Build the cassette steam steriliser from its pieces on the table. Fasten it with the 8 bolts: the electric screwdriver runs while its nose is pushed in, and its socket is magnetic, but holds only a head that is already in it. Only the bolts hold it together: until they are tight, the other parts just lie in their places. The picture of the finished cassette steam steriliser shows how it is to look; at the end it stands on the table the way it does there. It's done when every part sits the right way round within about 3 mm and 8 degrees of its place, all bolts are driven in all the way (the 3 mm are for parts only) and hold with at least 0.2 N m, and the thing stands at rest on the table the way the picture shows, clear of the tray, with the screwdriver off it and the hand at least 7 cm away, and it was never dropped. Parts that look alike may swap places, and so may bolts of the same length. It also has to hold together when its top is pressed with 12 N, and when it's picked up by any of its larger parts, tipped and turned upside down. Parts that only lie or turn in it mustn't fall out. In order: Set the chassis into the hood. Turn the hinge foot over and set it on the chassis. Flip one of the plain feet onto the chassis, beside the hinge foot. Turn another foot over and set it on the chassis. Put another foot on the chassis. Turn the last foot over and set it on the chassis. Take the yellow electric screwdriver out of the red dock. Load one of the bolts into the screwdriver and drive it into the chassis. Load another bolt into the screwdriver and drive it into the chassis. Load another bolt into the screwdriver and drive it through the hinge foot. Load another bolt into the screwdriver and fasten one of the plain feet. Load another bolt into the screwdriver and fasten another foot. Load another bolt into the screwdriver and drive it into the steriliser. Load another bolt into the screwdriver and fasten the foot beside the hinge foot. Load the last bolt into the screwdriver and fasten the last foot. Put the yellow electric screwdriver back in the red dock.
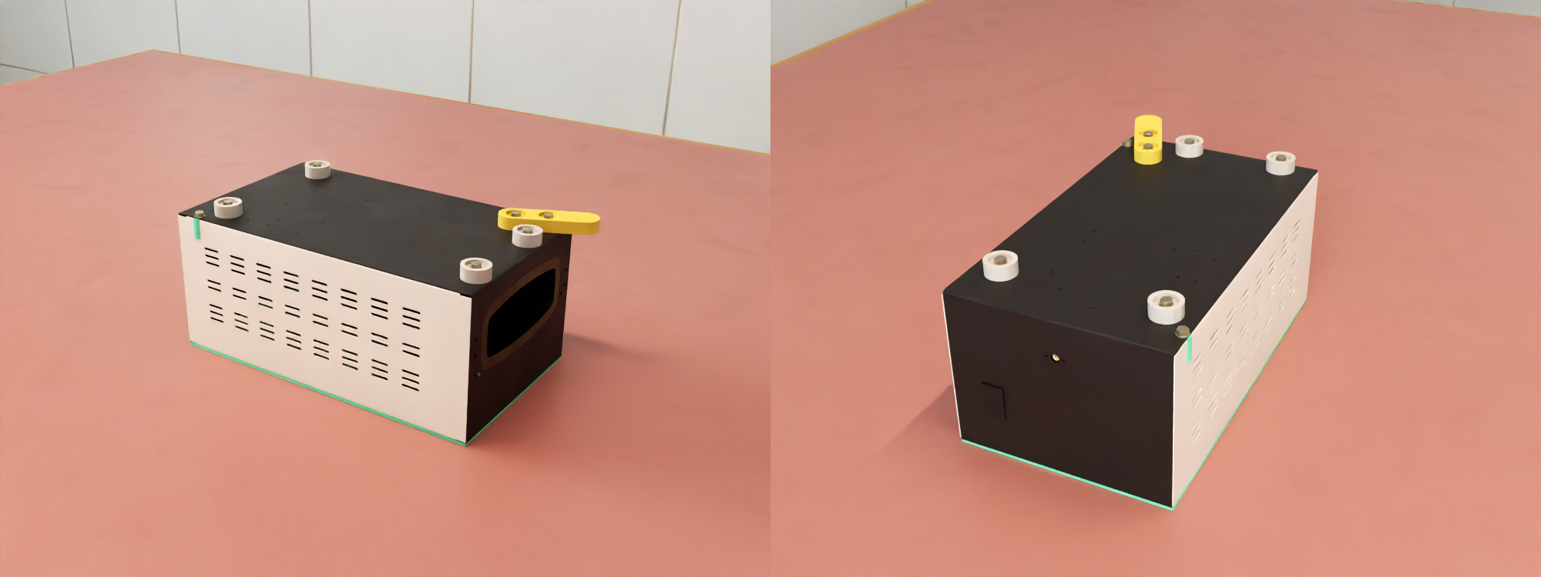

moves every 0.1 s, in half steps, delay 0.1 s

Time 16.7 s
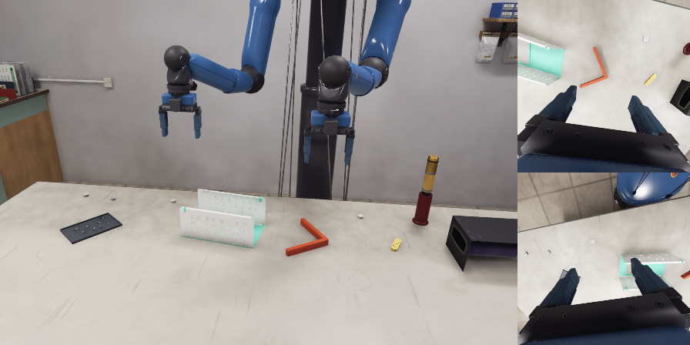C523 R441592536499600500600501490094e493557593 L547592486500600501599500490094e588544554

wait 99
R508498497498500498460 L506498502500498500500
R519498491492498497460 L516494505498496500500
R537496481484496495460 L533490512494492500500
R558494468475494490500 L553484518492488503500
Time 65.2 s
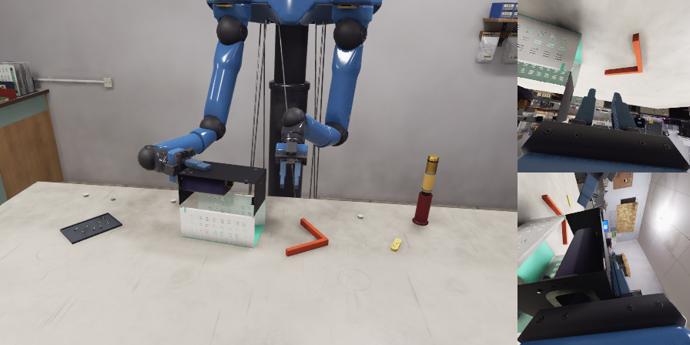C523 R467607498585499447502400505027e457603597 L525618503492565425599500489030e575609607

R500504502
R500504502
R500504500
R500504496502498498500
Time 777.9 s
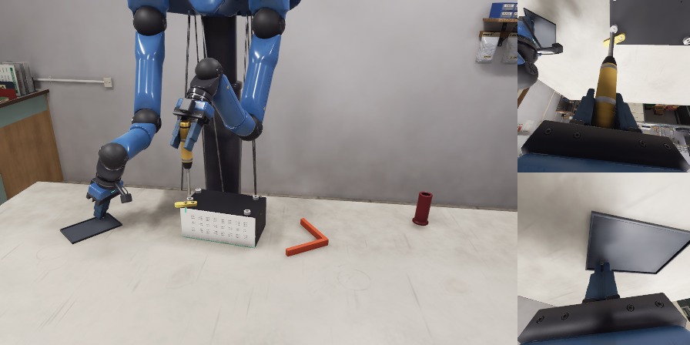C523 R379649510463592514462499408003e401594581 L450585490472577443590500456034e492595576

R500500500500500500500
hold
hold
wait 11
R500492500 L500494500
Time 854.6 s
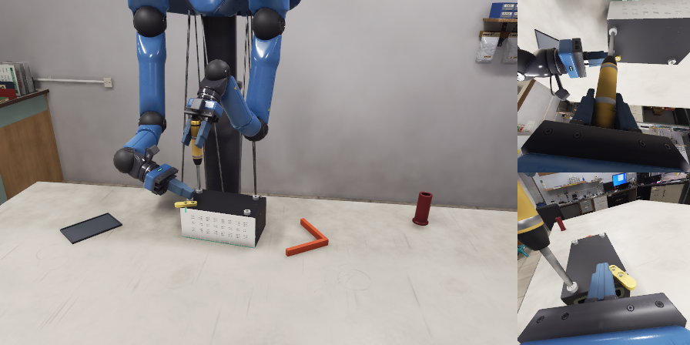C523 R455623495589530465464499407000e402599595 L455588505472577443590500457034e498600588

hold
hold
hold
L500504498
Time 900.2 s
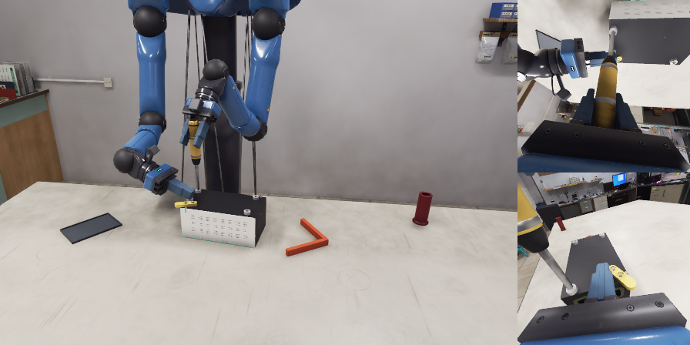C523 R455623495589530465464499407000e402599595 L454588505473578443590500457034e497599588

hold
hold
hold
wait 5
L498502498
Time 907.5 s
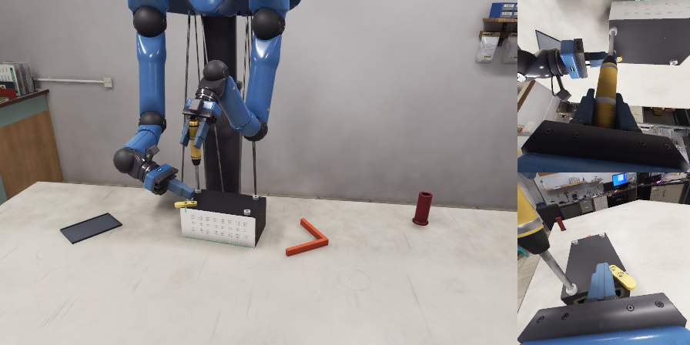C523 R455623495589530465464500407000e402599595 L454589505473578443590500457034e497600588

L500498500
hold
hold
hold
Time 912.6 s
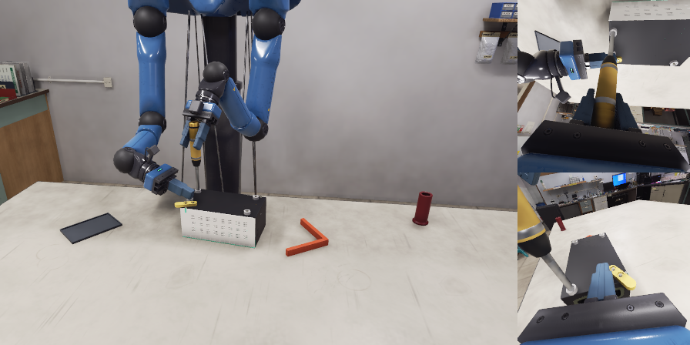C523 R455623495589530465464499407000e402599595 L454589505473577443590500457034e498600589

L500482498
L500476500
L500480500
R500506502 L500486498
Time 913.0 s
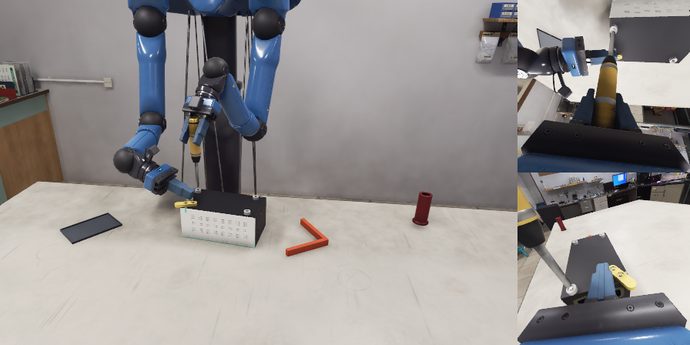C523 R455623495589530465464500407000e402599595 L454586505472577443590500457034e496599587

hold
hold
R500508502
hold
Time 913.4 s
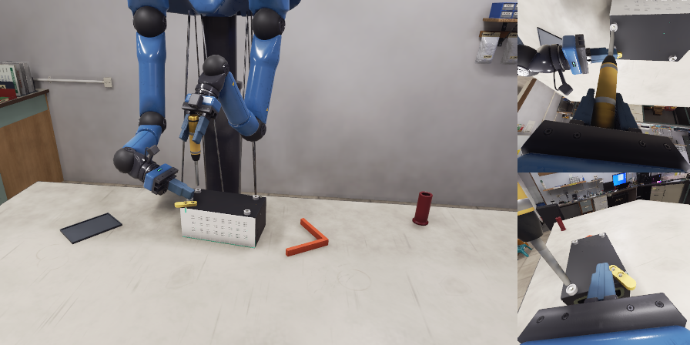C523 R455623495589530465464500407000e402599595 L454585504472577443590500457034e496599585

hold
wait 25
R498504502
R496500504
R492496505
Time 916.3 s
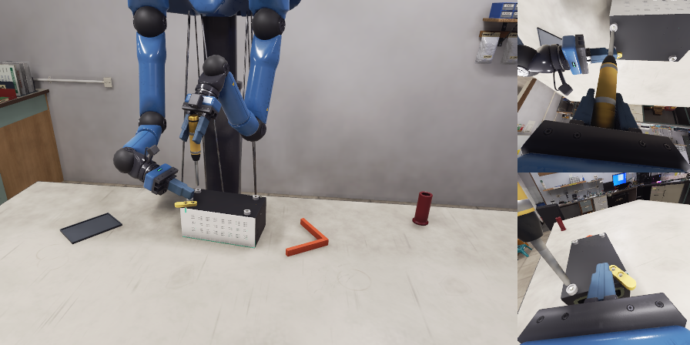C523 R455622495589531465464500407000e402599595 L454585504472577443590500457034e496599586

R488492505
R490488503
R492488503
R494492502 L502498502
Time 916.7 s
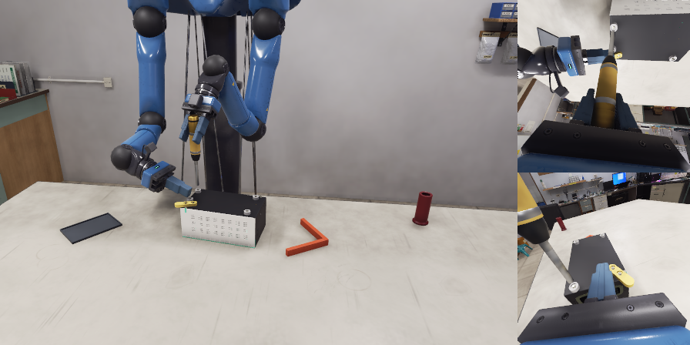C523 R453621496589531466464500407000e401600596 L453585504472577443590500457034e496599585

hold
hold
hold
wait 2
R500494502 L500494500
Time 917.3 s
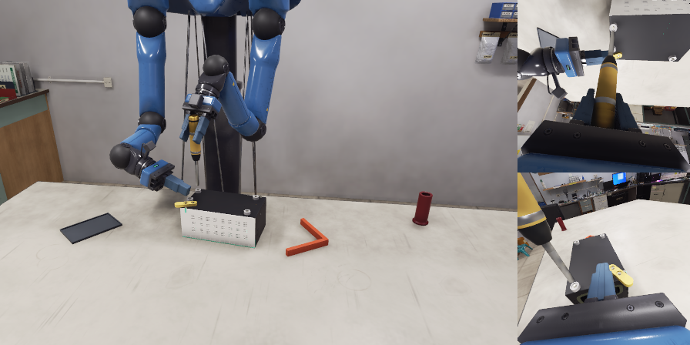C523 R452620496589531466464500407000e401600596 L454585504472577443590500457034e496599586

R500480500e500482500 L500480500e500482500
R500466500e500462500 L500464502e502464504
R500454502e500450500 L500452502e502450504
R500448502e500446502 L500446502e502446502
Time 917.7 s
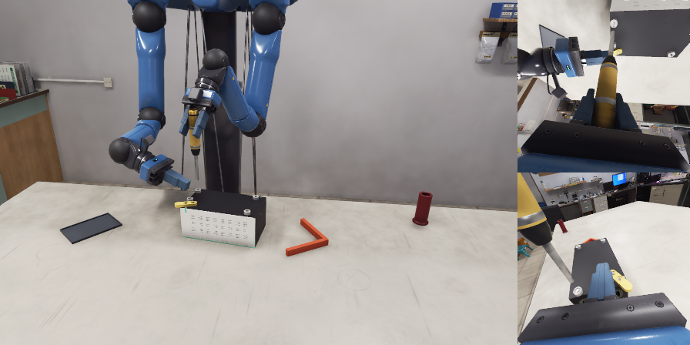C523 R452614496589531466464500407000e401596596 L454579504472577443590500457034e496595585

R500444502e500440500 L500442502e502442502
R500448500e500440500 L500446502e502442506
R500458500e500444500 L500456500e505448508
R502470500e500456502 L500470500e505458510
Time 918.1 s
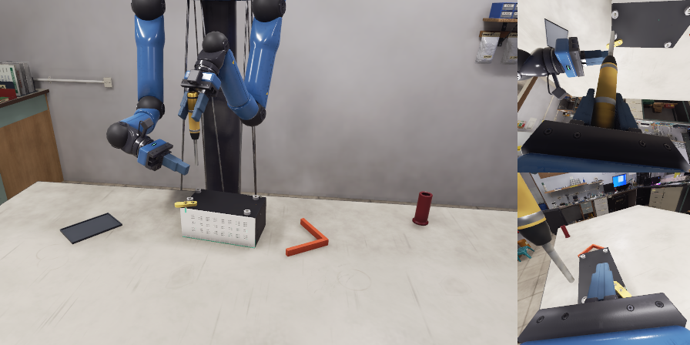C523 R452603496589531466464500407000e401585596 L454568504472577443590500457034e495584584

L500486500
R500498502
hold
hold
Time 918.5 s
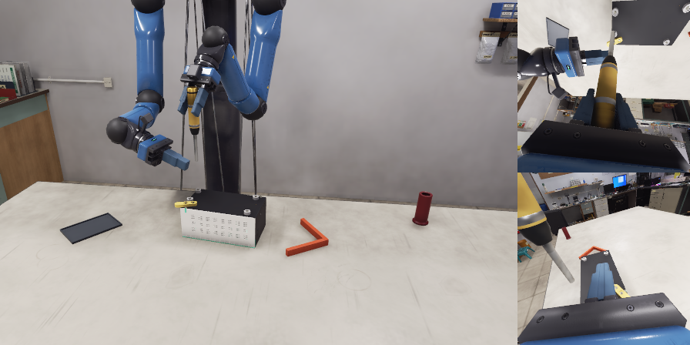C523 R453600496589531466464500407000e401580596 L454565504472577443590500457034e496579586

hold
L500498502
hold
hold
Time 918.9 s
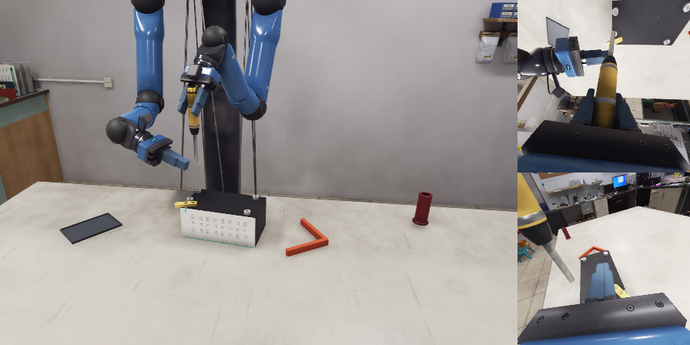C523 R453600496589531466464500407000e401580596 L454565504472577443590500457034e496579585

hold
hold
L508498501
L524500502500498500500
L548502503500494500500
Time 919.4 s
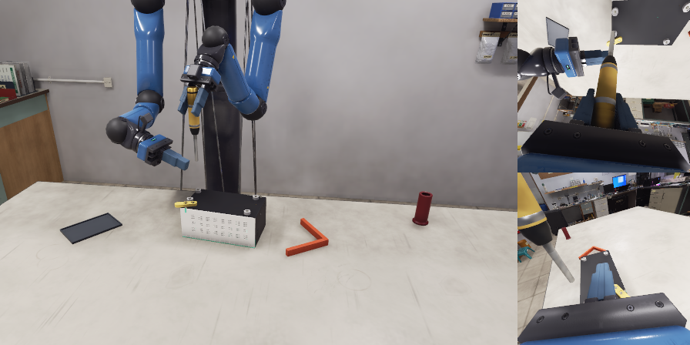C523 R452600496589531466464500407000e401580596 L454565504472577443590500457034e496579586

L571504505500490500500
L590506504500488500500
L600506501500488500500
L604504501500486500500
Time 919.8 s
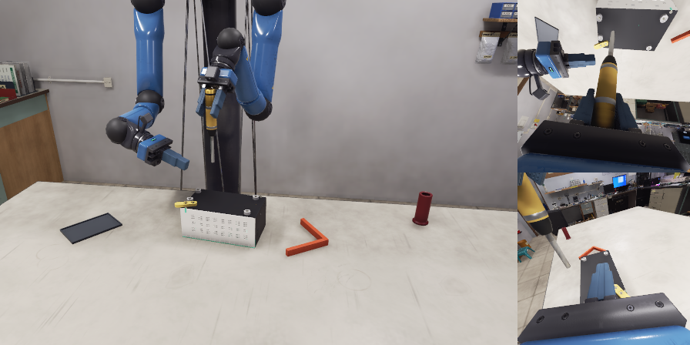C523 R453600496589531466464500407000e401580596 L469567505476577441593501462034e502581590

L606506501500486498500
L606508501500486498500
L604508503500486500500
L604508503500486500500
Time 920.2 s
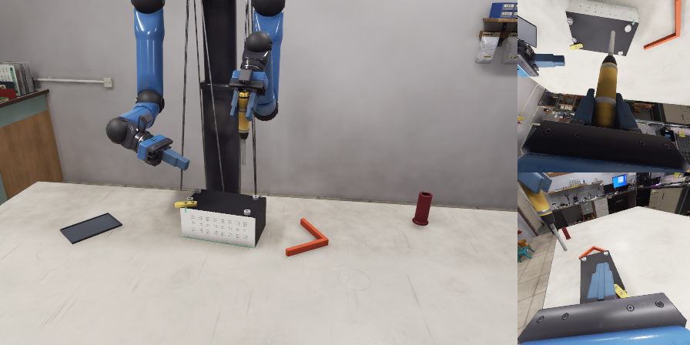C523 R453600496589531466464500407000e401580596 L493568505482577439596501472034e507582595

L606508503500486498500
L606508501500486498500
L604508501500486498500
L604508501502486498500
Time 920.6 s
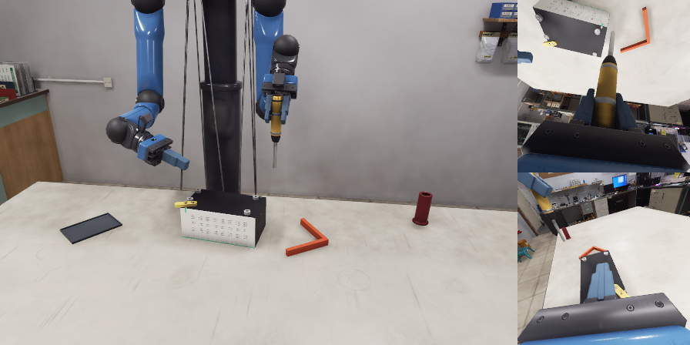C523 R453600496589531466464500407000e401580596 L516571505488577437598501482034e511582597

L606508499502486500500
L606508499500486500500
L606508503500486498500
L605508505500486498500
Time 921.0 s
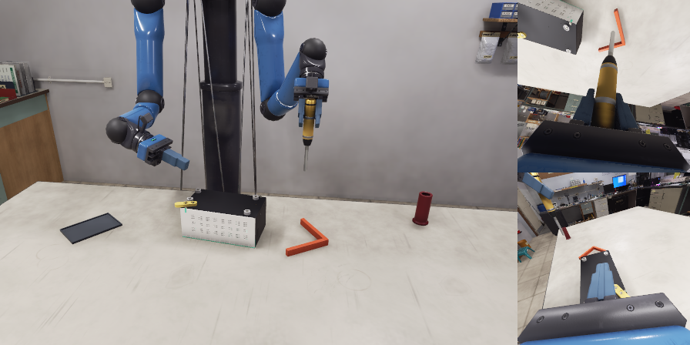C523 R453600496589531466464500407000e401580596 L540573505494577437600501492034e516582595

L604506503500486500500
L602506503500486500500
L602504503500486498500
L605504505502486498500
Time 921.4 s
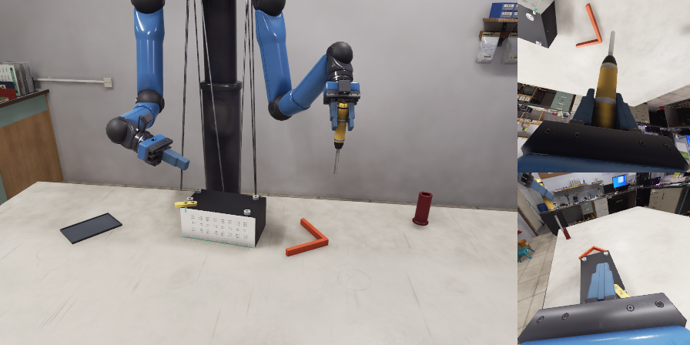C523 R453600496589531466464500407000e401580596 L563575506500577436600501502034e523580591

L607506507502486500500
L607508505500486500500
L604510503500486498500
L602510501500486498500
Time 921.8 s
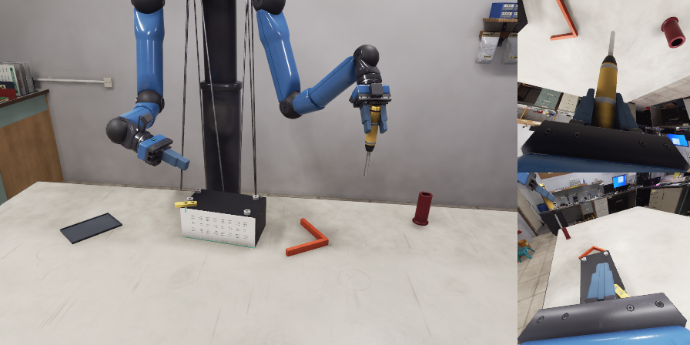C523 R453600496589531466464500407000e401580596 L587577507507577437599501512034e533577588

L602508501500486500500
L602506501500486500500
L600506503500486498500
L596508503500486498500
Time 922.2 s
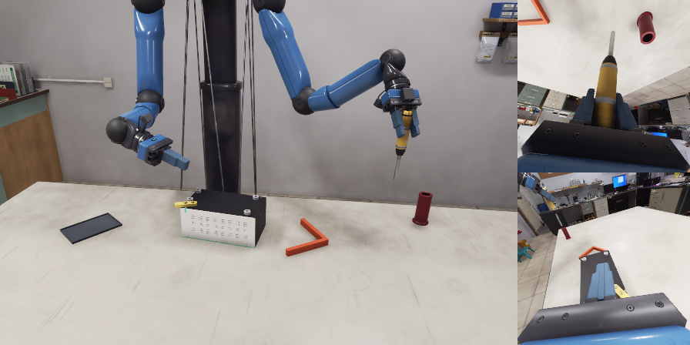C523 R453600496589531466464500407000e401580596 L610580507513577438597501522034e544572584

L590508502500488500500
L574512501502490500500
L552518500
L528518500500496498500
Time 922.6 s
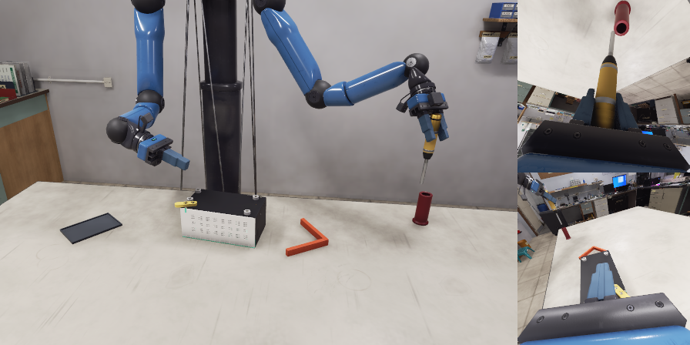C523 R453600496589531466464500407000e401580596 L630583508519577439595501531034e554566582

L508514499
L498508500
hold
hold
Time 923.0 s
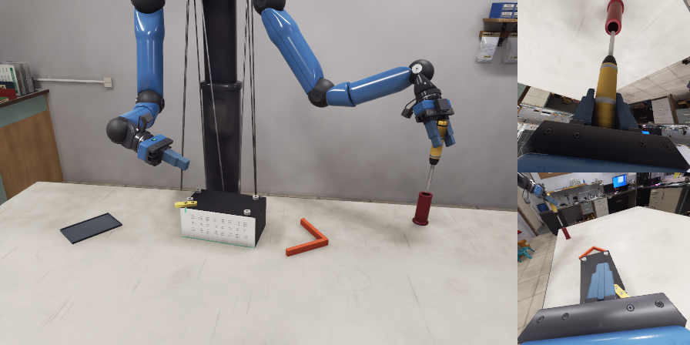C523 R453600496589531466464500407000e401580596 L633586508521577440594500533034e555565582

hold
hold
hold
hold
L500496500
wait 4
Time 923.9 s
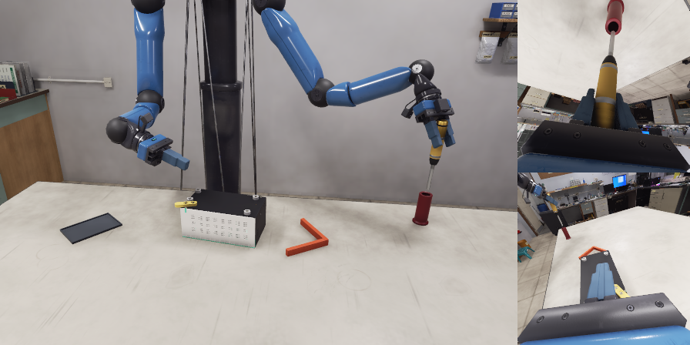C523 R453600496589531466464500407000e401580596 L634586508520577440595500533034e556565582

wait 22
L498502502
L498510502
L498524502
L496538502
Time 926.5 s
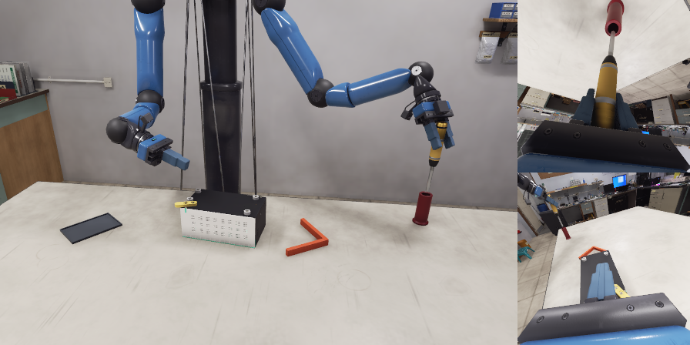C523 R453600496589531466464500407000e401580596 L633588508521577440595500533034e555565582

L498552502
L498560502
L498562504
L500558502
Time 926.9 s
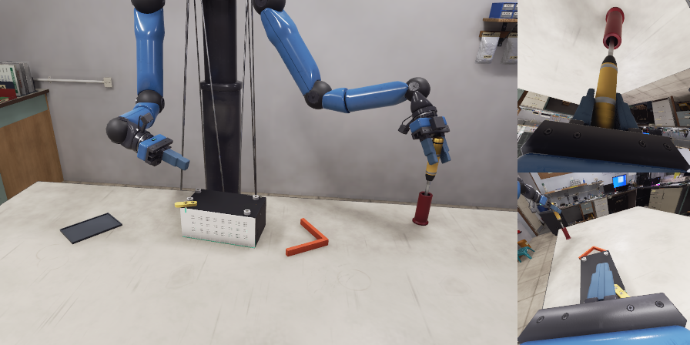C523 R453600496589531466464500407000e401580596 L633601508520577440595501533034e553567583

L502546502
L500530502
L498514502
hold
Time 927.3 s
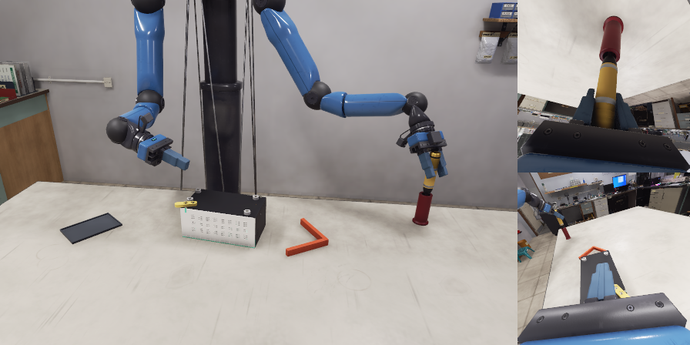C523 R453600496589531466464500407000e401580596 L633611508520577440595501533034e552568584

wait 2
L500498500
hold
L500500500
L500504502
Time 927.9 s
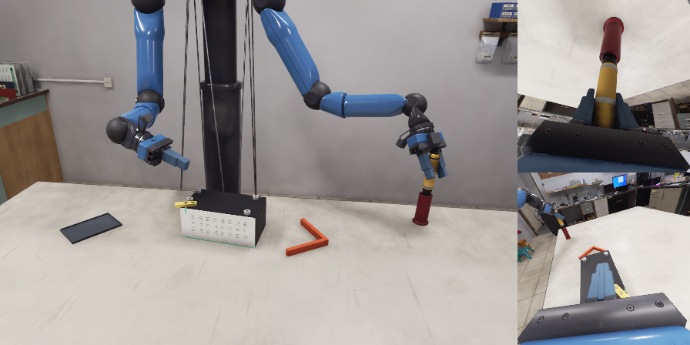C523 R453600496589531466464500407000e401580596 L633611508520577440595500533034e552568584

L498508502
L498510502
L498506502
L500502502
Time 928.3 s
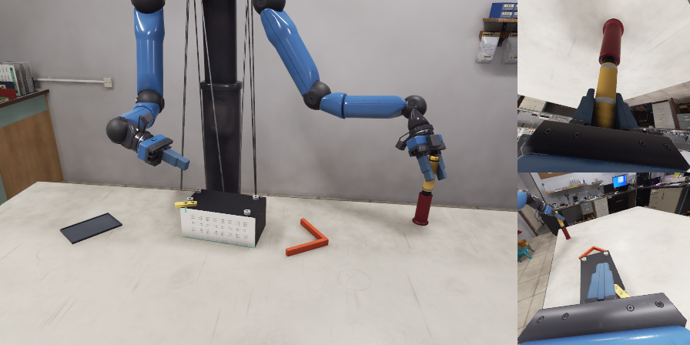C523 R453600496589531466464500407000e401580596 L633613508520577440595501533034e552568584

L500502500
L500504500
hold
L500498500
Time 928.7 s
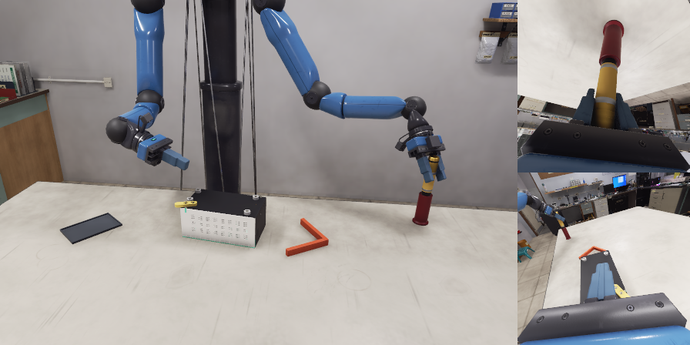C523 R452600496589531466464500407000e401580596 L633614508520577440595501533034e552568584

hold
hold
hold
hold
hold
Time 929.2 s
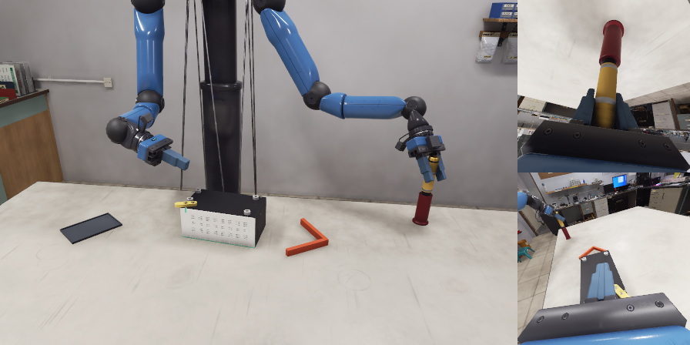C523 R453600496589531466464500407000e401580596 L633614508520577440595501533034e552568584

L502500500500500500530
hold
hold
hold
hold
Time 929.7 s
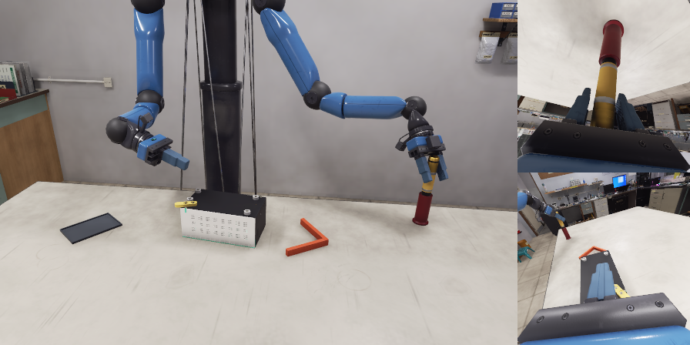C523 R453600496589531466464500407000e401580596 L633613508520577440595501533054e552568584

hold
hold
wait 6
R500500500500500500540
R492496505500500500540 L498492504
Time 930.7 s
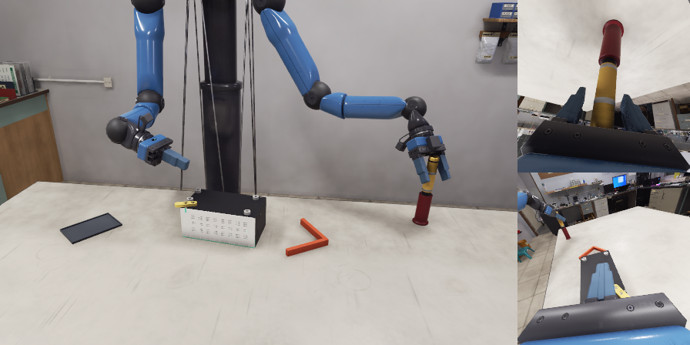C523 R453600496589531466464500407000e401580596 L633614508520577440595501533064e552568584

R481492509500500500540 L496482506
R463488517500500500540 L495466512
R444480524500500500540 L493448519
R428474531500500500540 L494438522
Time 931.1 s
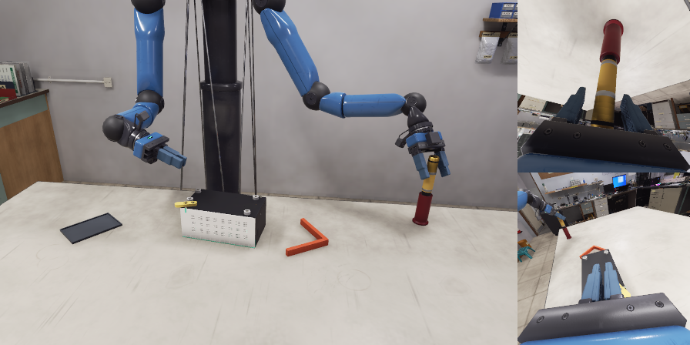C523 R448599498588531465464500407017e400580598 L633610510520577440594500533064e551569585

R416472536500500500529 L492434523
R418470534 L493444517
R428470531 L497462510
R446476524 L498480506
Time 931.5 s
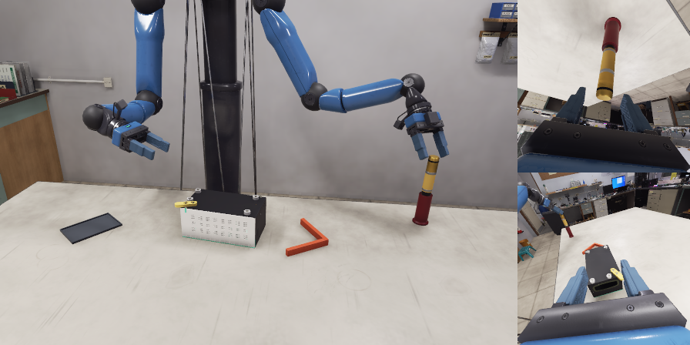C523 R431592506588531465463500407060e397581603 L631596514521577440594500533064e550569586

R463486515
R478492507
hold
hold
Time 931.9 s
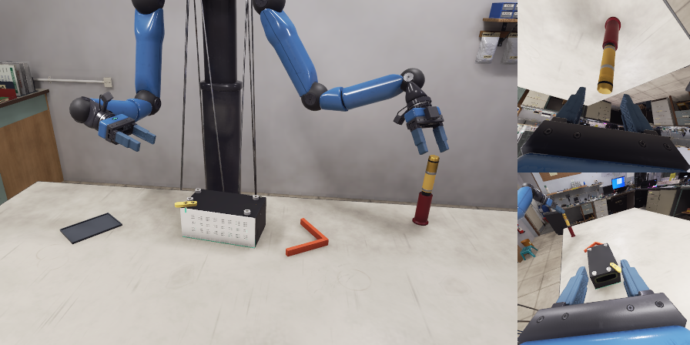C523 R422589509588531465463500407060e396581604 L631594515520577440595501533064e551569587

hold
hold
hold
hold
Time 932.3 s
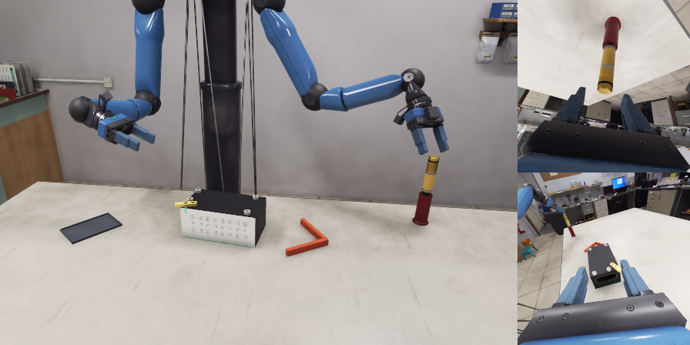C523 R421589509588531465464500407060e396581604 L631594515520577440595501533064e551569587

hold
hold
hold
hold
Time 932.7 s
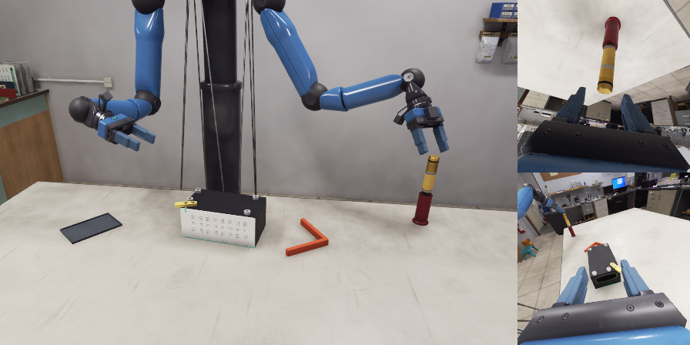C523 R421589509588531465464500407060e396581604 L631594515520577440595501533064e551569587

done
